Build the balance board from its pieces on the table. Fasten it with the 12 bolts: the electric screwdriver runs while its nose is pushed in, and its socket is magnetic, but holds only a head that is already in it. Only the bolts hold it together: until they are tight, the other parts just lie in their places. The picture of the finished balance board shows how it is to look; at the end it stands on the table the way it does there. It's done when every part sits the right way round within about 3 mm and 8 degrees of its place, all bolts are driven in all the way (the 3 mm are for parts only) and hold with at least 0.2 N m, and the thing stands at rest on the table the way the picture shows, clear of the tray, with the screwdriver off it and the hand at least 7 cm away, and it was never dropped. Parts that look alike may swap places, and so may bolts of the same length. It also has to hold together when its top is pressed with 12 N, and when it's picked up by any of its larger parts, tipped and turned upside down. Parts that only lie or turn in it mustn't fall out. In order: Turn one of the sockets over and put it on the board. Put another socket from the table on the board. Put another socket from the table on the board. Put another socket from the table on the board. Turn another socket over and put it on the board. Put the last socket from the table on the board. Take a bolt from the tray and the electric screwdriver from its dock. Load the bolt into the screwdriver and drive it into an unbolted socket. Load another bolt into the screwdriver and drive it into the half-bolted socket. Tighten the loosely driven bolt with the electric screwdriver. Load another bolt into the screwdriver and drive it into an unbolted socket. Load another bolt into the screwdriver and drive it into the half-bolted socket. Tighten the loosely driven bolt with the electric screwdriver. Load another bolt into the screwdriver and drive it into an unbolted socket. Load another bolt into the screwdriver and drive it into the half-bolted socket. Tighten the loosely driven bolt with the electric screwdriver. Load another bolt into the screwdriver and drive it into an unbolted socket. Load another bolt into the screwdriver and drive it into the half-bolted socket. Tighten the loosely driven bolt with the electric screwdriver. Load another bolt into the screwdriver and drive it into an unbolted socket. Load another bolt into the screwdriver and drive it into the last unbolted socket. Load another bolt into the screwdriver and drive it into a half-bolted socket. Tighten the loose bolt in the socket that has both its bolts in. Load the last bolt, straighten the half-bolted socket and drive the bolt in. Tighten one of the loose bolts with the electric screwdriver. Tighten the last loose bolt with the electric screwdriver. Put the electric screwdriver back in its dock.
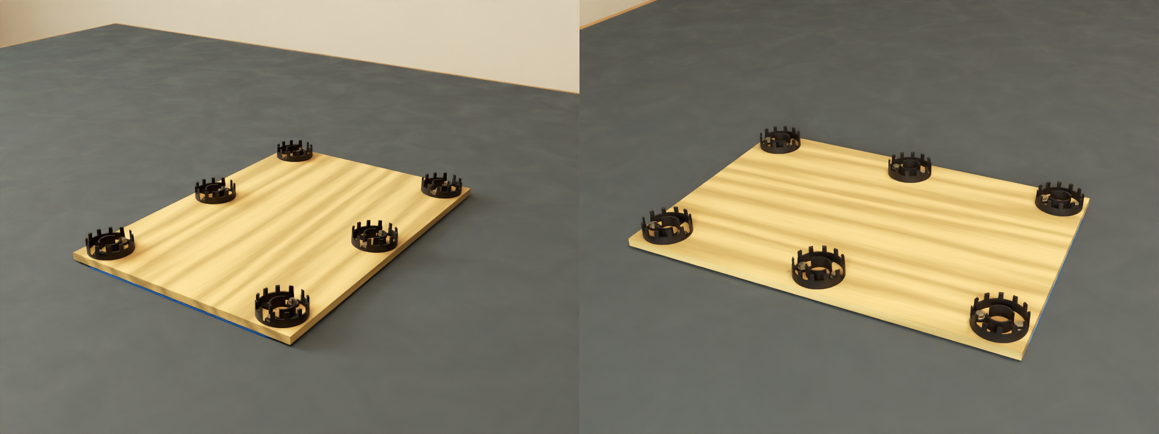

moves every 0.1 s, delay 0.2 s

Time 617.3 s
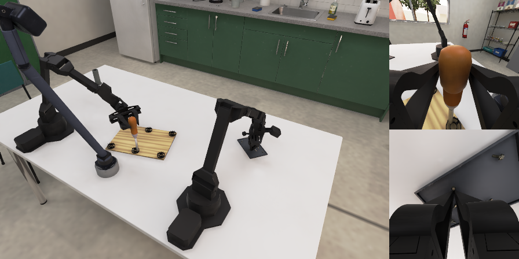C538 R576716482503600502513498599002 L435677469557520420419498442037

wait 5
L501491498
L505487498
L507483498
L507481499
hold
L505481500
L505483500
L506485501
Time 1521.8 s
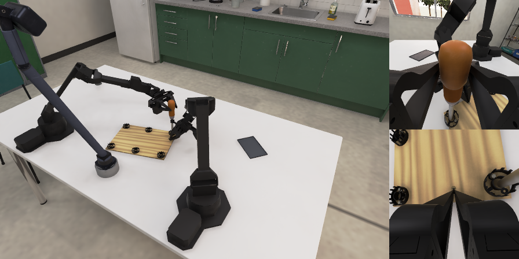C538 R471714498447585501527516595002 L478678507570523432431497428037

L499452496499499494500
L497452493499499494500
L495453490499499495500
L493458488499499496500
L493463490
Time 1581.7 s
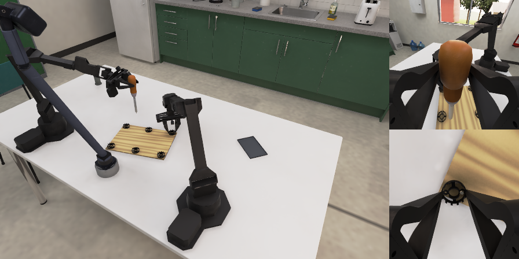C538 R471713516500600503404501471036 L435644511593522470470499405037

hold
hold
hold
hold
hold
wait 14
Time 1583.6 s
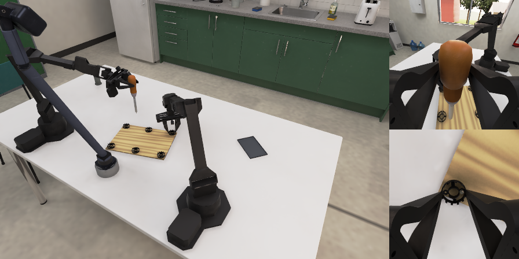C538 R471713516500600504404501471036 L435644511593522470470499405037

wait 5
R497492503
R496493502502500500500
R496494501501500499500
R496495501501500498500
R496495500501500498500
R496495500501500497500
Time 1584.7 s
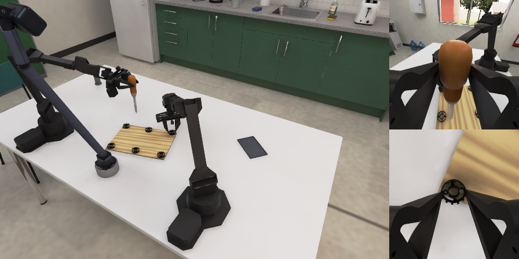C538 R471713516500600504404502471036 L435644511593522470470499405037

R496495500502500497500
R496495501502499497500
R496495500502499497500
R496496500502499497500
R496496500501500497500
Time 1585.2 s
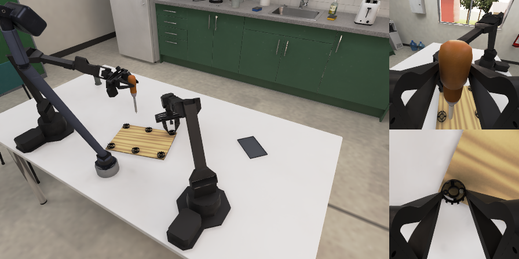C538 R471713516504600505404506471036 L435644511593522470470499405037

R496496500501500497500
R496496500501500497500
R496495500501499497500
R497495500502499497500
R497495500502499497500
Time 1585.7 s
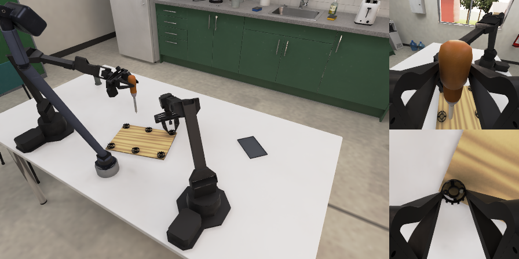C538 R470713516509599506405510472036 L435644511593522470470499405037

R497495500501500497500
R497496500501500498500
hold
hold
hold
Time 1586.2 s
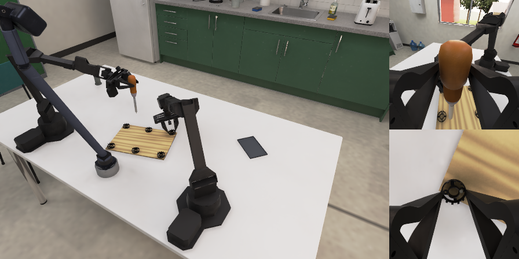C538 R470713516512599508405514472036 L435644511593522470470499405037

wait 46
R497496500
R496496501
R496496502
R496496501501500499500
R496497500501500498500
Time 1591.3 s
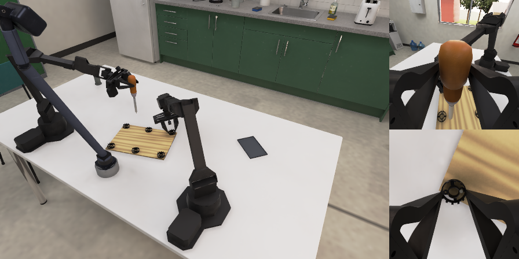C538 R470713516512599507405514471036 L435644511593522470470499405037

R497497499
R497497498500499498500
R498497497500499498500
R498497496500500498500
R498497495500500498500
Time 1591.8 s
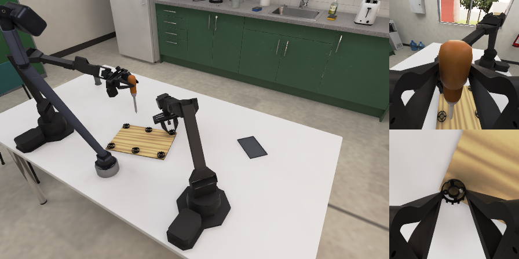C538 R470713516514599508406516471036 L435644511593522470470499405037

R498497496500500497500
R497496497501500497500
R497496498501500496500
hold
R496496498501499497500
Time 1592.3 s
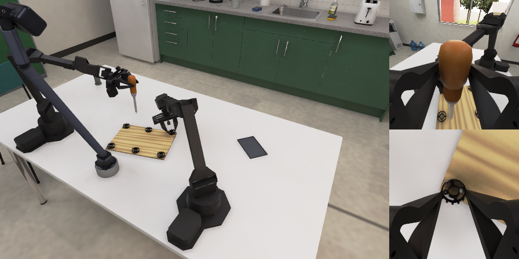C538 R470713516517598509406518472036 L435644511593522470470499405037

R496496498501499497500
hold
hold
hold
hold
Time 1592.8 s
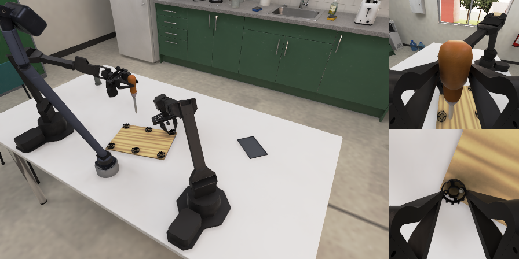C538 R470713516520597510406522472036 L435644511593522470470499405037

hold
hold
hold
hold
hold
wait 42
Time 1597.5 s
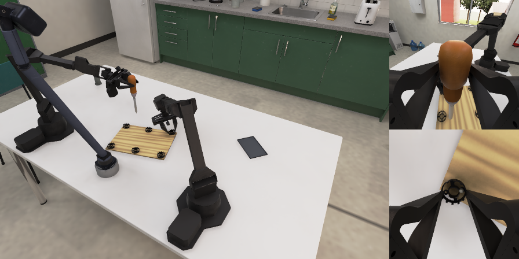C538 R470713516520597510407522472036 L435644511593522470470499405037

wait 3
R497498499500500499500
R496500499499500499500
hold
R496501499500500498500
hold
R496500499501499497500
R496500499501499496500
hold
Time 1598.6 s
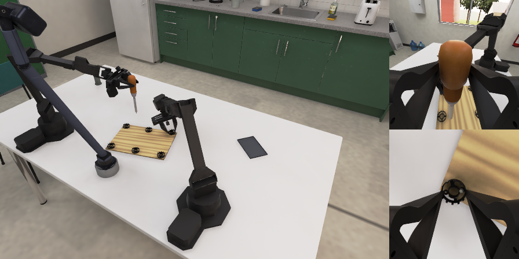C538 R470713516521597510407523472036 L435644511593522470470499405037

R496500499501499496500
hold
R496500499501499497500
hold
hold
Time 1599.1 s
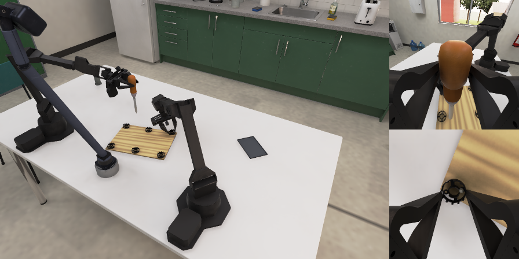C538 R470713516524596511408527473037 L435644511593522470470499405037

R497501499500500498500
hold
hold
hold
hold
